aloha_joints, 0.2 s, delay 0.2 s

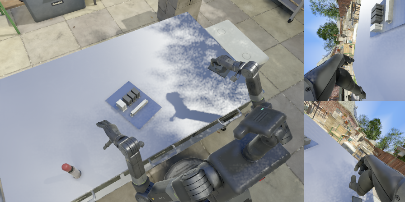R joints 32 36 4 122 45 -83 7, 517 -291 256, 41 11 -91, 88 23 42, 5, tips 17 32 106, 18 62 108, 6 44 74, -10 41 66, -21 39 60. L joints 18 29 20 128 17 -89 -36, 457 453 208, 32 61 -73, -94 32 -14, 96, tips 15 12 123, 21 -105 125, 4 -106 125, -12 -106 122, -28 -101 104. Torso joints 257. Base. Camera 25 473 1244, 41 -28 -87, -50 -86 4
[0.316, 0.502, 0.348, 2.234, 0.300, -1.548, -0.637, 1.00, 0.015, 0.012, 0.123, 0.021, -0.105, 0.125, 0.004, -0.106, 0.125, -0.012, -0.106, 0.122, -0.028, -0.101, 0.104, 0.567, 0.627, 0.075, 2.122, 0.780, -1.444, 0.115, 0.06, 0.017, 0.032, 0.106, 0.018, 0.062, 0.108, 0.006, 0.044, 0.074, -0.010, 0.041, 0.066, -0.021, 0.039, 0.060, 0.257, 0.000, 0.000, 0.000]

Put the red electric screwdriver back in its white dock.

[0.562, 0.350, 0.320, 2.183, 0.459, -1.734, -0.427, 1.00, 0.015, 0.012, 0.124, 0.021, -0.105, 0.124, 0.004, -0.106, 0.125, -0.012, -0.106, 0.122, -0.029, -0.104, 0.102, 0.568, 0.628, 0.075, 2.122, 0.782, -1.445, 0.115, 0.05, 0.017, 0.032, 0.107, 0.017, 0.062, 0.108, 0.006, 0.044, 0.074, -0.010, 0.041, 0.065, -0.021, 0.040, 0.059, 0.256, 0.000, 0.000, 0.000]
